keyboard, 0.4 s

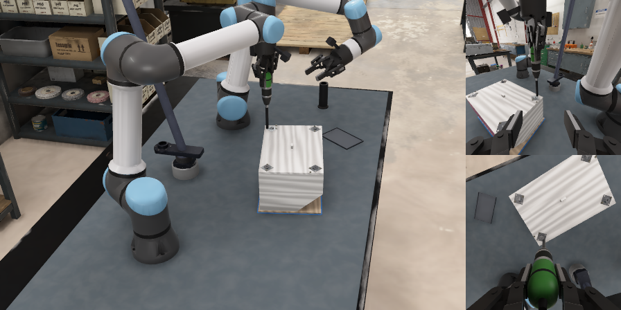R 70 786 1752, 0 100 0, -60 0 -80, 35. L 257 832 1883, -84 32 -45, -47 0 88, 62. Camera 1143, -3 53 85, 100 6 0

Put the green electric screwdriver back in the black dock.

R> d1 r15 w2 q1 x10
